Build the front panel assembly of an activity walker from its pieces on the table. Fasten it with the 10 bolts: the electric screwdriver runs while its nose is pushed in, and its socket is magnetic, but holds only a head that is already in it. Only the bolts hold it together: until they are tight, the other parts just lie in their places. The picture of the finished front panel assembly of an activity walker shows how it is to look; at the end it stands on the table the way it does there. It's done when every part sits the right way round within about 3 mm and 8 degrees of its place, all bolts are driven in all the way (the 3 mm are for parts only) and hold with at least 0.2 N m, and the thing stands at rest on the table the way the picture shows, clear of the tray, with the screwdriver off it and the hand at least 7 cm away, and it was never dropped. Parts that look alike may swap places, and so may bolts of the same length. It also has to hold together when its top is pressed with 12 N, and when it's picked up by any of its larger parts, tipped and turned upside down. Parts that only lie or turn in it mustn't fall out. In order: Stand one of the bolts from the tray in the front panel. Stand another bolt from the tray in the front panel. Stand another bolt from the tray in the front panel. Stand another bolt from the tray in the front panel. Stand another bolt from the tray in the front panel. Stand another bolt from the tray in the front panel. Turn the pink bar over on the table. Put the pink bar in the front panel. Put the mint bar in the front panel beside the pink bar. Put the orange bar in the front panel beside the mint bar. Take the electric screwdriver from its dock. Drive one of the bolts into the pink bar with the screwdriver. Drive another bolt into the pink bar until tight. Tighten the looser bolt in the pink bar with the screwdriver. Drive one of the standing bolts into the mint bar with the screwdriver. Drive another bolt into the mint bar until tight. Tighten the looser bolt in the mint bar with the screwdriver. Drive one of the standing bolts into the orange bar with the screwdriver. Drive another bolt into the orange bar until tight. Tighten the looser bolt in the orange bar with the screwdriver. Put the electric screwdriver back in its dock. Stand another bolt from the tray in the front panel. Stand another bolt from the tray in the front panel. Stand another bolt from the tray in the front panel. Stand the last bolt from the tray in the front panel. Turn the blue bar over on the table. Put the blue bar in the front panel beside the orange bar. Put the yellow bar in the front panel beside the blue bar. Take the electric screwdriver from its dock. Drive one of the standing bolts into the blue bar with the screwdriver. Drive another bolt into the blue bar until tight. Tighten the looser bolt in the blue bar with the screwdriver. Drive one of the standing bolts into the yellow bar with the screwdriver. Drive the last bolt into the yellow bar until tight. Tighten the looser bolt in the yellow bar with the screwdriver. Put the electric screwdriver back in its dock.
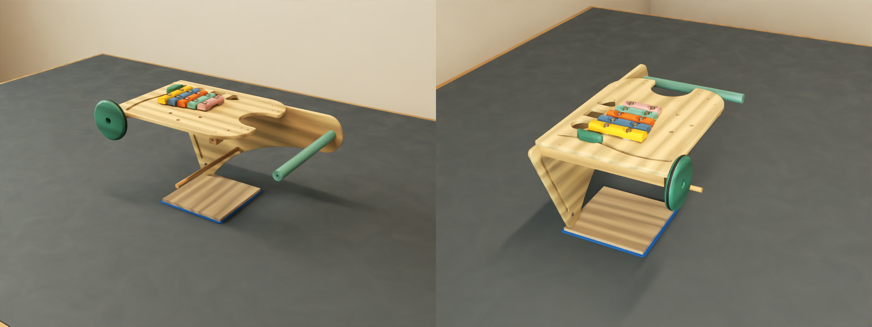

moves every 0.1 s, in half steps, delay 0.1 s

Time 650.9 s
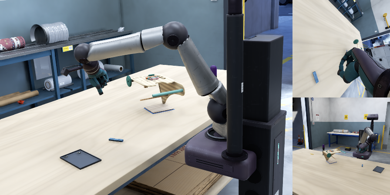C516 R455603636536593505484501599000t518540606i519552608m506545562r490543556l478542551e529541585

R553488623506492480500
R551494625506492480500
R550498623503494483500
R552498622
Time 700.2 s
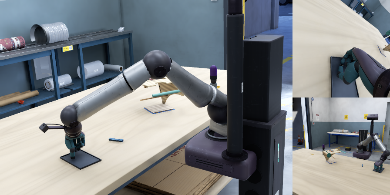C516 R424654586500600499478501598002t518534606i518559607m506543574r490540566l479539559e512562562

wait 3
Rt500504500i500495500
R500500500
Rt500504500i501495500
Ri501495500
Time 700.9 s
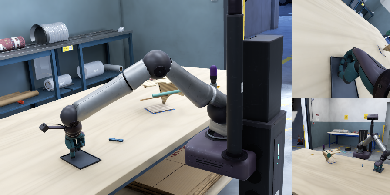C516 R423655586501600499478501598000t518538606i519556608m506543574r490540566l479539559e512562562

hold
R503500501t500497500i500499500
Rt500502498i500496498r500500499
Rt500503498m500500498r500500498l500500499
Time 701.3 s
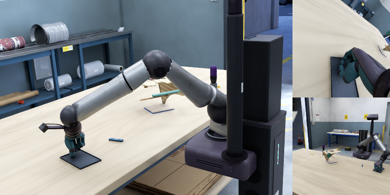C516 R423655586501600499478501598000t518537606i519552607m506543574r490540566l479539559e512562562

Rt501505498i501496498m500500497r500500497l500500498
Ri501495497r500500497l500500497
Rt501505498m500500497
Rt501506497i501494496r500501498l500501498
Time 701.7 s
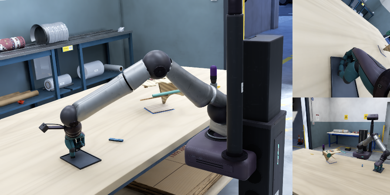C516 R423655586501600499478501598000t518538606i519551607m506543571r490540563l478539557e512562562

R503496501i501493496m500500498r500501498
R503490501t501507497
R502478499t501508496i502492495m500500498l501500499
R502464499r500500499
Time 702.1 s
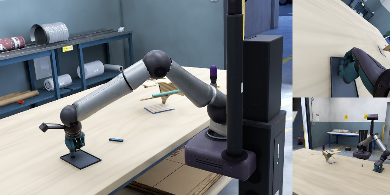C516 R424653586501600499478501598000t518538606i519551608m506544569r490541561l478540555e512561562

R502460499t501509495i502491494
R503472501t501510495r500500498l500500499
Rt501510494i502490493m500501499
Rt501511494l500501499
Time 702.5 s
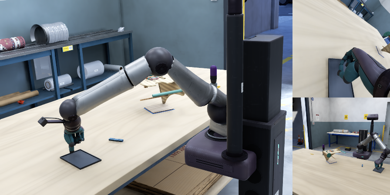C516 R424649586500600499478501598000t518539606i519551608m506544567r490541560l479540554e513560563

Ri502489492m500501498r500501499
Rt501512493l500501499
Ri502488491
Rt501513492i502487491m500500499r499500499l500500499
